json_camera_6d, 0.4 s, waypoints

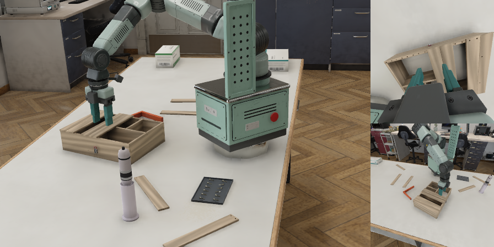R -291 -12 1817, 5 93 38, -82 -18 54, 50. Camera 772, -5 -93 -37
{"arm": {"position": [-0.291, -0.012, 1.817], "rotation": [-0.565, 0.335, -0.754, -0.824, -0.178, 0.539], "gripper": 0.050}}

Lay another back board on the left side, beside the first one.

{"arm": {"position": [-0.217, 0.038, 1.700], "rotation": [-0.633, 0.316, -0.707, -0.773, -0.199, 0.603], "gripper": 0.050}}
